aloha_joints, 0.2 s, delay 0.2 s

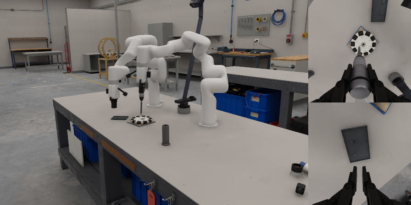R joints 15 4 0 137 7 34 -119, 493 -207 861, 8 9 -99, 78 62 12, 12. L joints 128 46 -109 120 48 81 -39, 399 46 1007, 1 -8 -100, -67 -74 5, 34. Camera 1299 1582 1344, -53 -82 -24, -84 55 -2
[2.232, 0.803, -1.910, 2.096, 0.833, 1.412, -0.682, 0.38, 0.263, 0.075, -0.005, 2.384, 0.116, 0.588, -2.072, 0.13]

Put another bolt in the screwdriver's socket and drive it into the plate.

[2.184, 0.813, -1.842, 2.061, 0.790, 1.431, -0.661, 0.01, 0.361, 0.118, -0.043, 2.461, -0.439, 0.448, -1.679, 0.13]
